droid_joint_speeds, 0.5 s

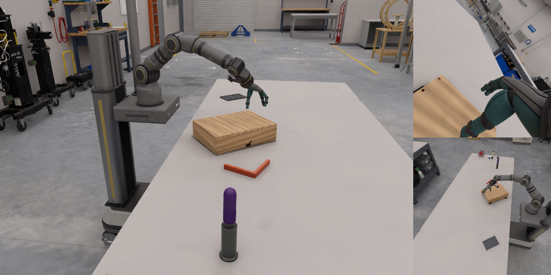R joints 26 43 9 69 30 44 -73, 624 -119 142, 6 -7 -100, 84 55 1, 76, tips 13 -5 104, 18 84 106, 4 83 105. Torso joints 487. Base. Camera 664 -1588 607, -17 90 -40, 98 18 -1

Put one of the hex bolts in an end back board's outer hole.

[0.00, 0.00, 0.00, 0.00, 0.00, 0.00, 0.00, 0.26, 0.000, -0.009, -0.002, -0.009, 0.010, -0.004, 0.002, -0.091, -0.066, 0.000, 0.000, 0.000, 0.000]
